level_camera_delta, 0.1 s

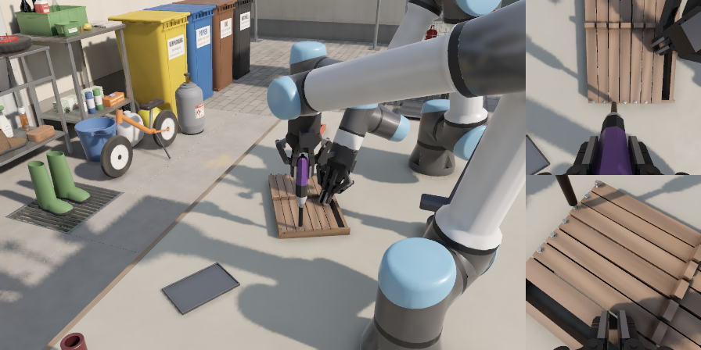R 169 641 1080, -35 90 -27, -61 0 79, 9. L 87 491 955, -1 100 2, 100 1 8, 29. Camera 1454, -1 47 88, 100 2 0

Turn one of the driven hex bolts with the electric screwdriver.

R501509499500500499501 L500499500500500500490
